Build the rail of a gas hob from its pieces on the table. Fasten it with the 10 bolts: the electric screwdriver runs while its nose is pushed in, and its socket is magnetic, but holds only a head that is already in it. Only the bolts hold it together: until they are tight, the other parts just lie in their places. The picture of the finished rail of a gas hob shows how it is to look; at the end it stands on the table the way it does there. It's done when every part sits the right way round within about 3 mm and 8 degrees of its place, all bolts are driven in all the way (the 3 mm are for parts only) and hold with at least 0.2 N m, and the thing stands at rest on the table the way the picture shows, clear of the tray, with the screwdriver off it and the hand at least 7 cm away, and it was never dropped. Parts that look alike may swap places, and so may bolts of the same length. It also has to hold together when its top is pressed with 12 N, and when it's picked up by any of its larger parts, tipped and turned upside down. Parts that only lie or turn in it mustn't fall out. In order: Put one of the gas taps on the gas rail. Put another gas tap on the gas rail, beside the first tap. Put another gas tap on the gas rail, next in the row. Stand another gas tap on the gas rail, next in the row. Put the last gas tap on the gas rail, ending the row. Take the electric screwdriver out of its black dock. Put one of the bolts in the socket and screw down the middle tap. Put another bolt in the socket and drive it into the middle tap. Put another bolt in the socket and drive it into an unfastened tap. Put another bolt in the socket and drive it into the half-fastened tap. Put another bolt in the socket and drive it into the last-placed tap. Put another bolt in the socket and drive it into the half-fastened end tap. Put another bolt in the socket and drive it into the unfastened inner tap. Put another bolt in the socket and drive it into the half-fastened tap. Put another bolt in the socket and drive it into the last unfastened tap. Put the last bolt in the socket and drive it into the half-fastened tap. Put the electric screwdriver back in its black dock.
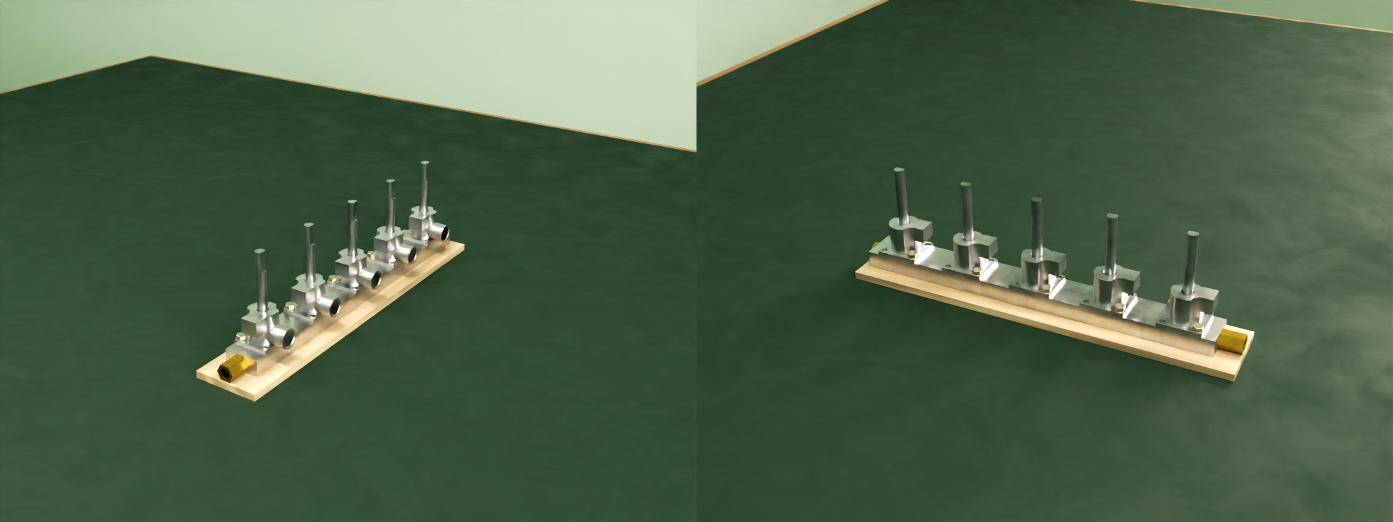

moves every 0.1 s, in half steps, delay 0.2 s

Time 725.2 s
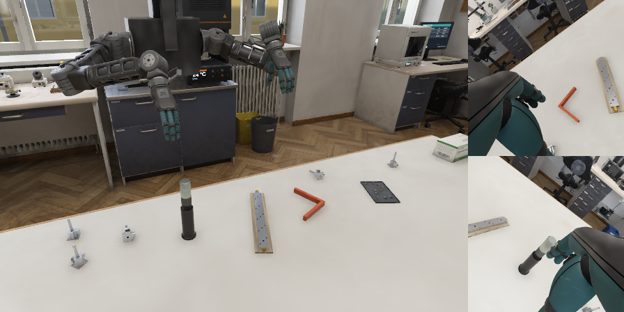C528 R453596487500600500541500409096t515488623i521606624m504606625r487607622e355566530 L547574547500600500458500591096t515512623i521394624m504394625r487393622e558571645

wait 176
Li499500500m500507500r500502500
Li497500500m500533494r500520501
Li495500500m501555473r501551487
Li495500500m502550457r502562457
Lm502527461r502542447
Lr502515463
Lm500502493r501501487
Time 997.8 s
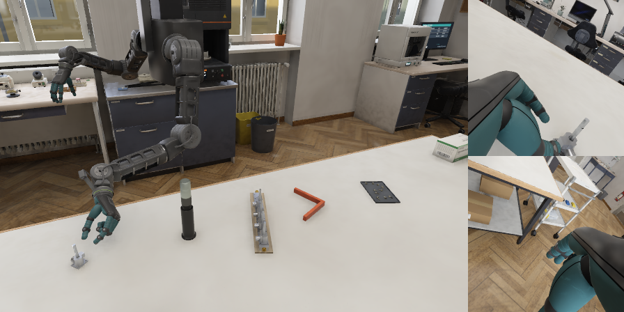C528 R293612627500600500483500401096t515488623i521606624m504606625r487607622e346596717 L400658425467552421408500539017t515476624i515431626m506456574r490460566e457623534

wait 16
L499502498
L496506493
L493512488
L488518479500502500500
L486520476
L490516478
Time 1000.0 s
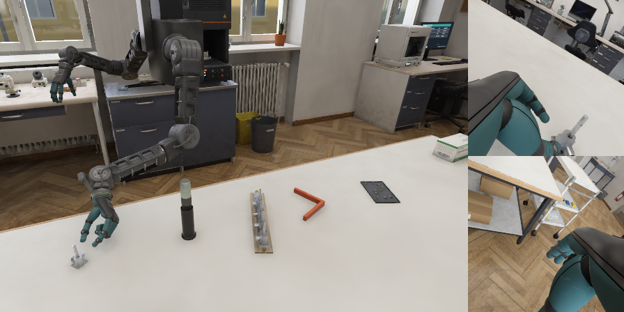C528 R293612627500600500483500401096t515488623i521606624m504606625r487607622e346596717 L398660422467552421408500539017t515476624i515431626m506456574r490460566e454622532

L492512482
L494512485
L495510487
L495508491
L497504495
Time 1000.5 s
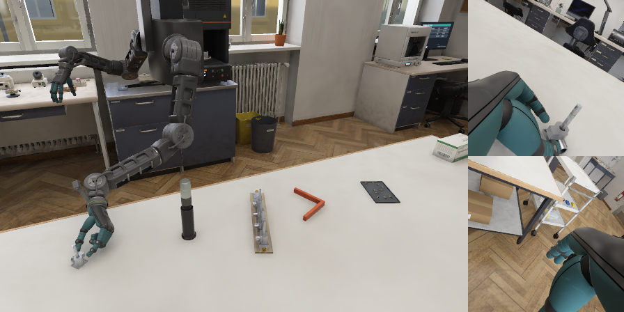C528 R293612627500600500483500401096t515488623i521606624m504606625r487607622e346596717 L396664417466551421408500539017t515476624i515431626m506456574r490460566e449620528

hold
hold
Lt500496500i500506500
Lt500494500i500507500
Li501507500
Lt500495500i501508500
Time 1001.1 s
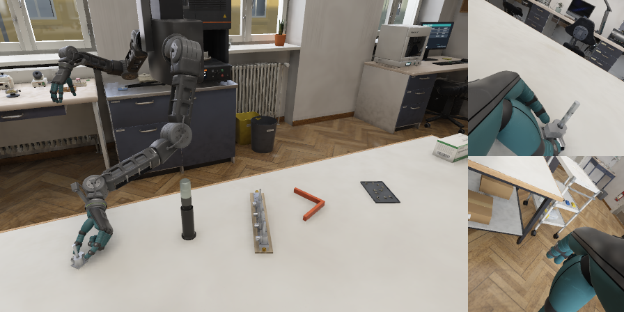C528 R293612627500600500483500401096t515488623i521606624m504606625r487607622e346596717 L396664416466552421408500540012t515472625i515435626m506456574r490460566e449619527

Lt500496500i501507500
Lt500495500i501508499
Lt500499500i500504499
Lt500494498i501509497m500500499r500500499
Lt501487496i502514495m500500497r500500497
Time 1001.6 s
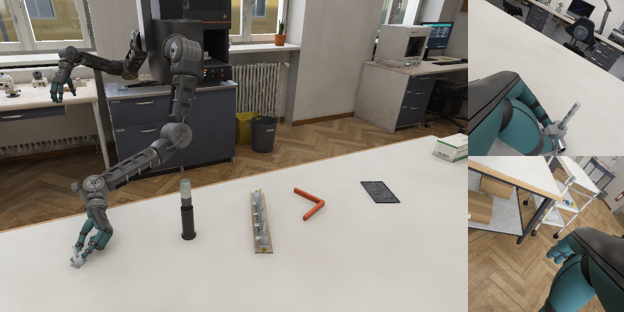C528 R293612627500600500483500401096t515488623i521606624m504606625r487607622e346596717 L396664416466552421408500539004t515469625i516442626m506456574r490460566e449619527

Lt502481493i504518492
Li503518493m500500497r500500497
L500496500i502518493m500500497r500500497
L500488500m500500497
L500464500m500500497r500500497
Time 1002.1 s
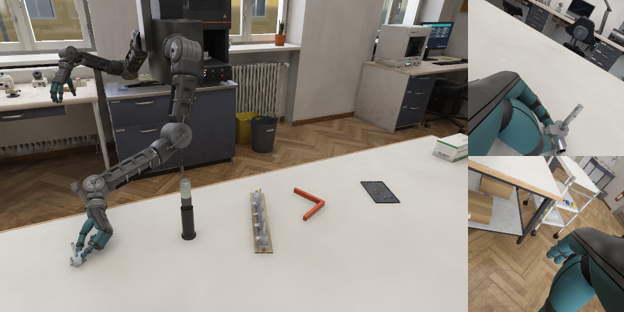C528 R293612627500600500483500401096t515488623i521606624m504606625r487607622e346596717 L396664416466552421408500540002t515467624i516443626m506456570r490460562e449619527

L500440500m500500497r500499497
L499424498m500500497
L499416498t502483495m500500497r500499498e516498495
L499414498m500500497r500499498
L501414497
